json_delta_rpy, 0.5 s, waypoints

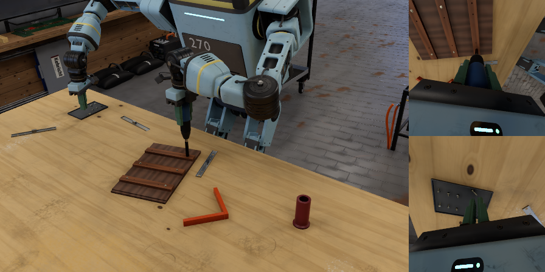R 313 -534 44, 0 0 -100, 90 44 0, 6. L 320 51 165, -1 0 -100, -100 0 1, 35. Base. Camera 1262 930 836, -66 -56 -50, -63 77 -3

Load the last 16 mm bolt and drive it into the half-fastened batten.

{"right": {"position": {"x": 0.9, "y": -0.3, "z": -9.3}, "rotation": {"roll": 0.0, "pitch": 0.0, "yaw": 9.8}, "grip": 0.07}, "left": {"position": {"x": -0.1, "y": 0.0, "z": 0.8}, "rotation": {"roll": 0.0, "pitch": -0.1, "yaw": 0.0}, "grip": 0.00}}
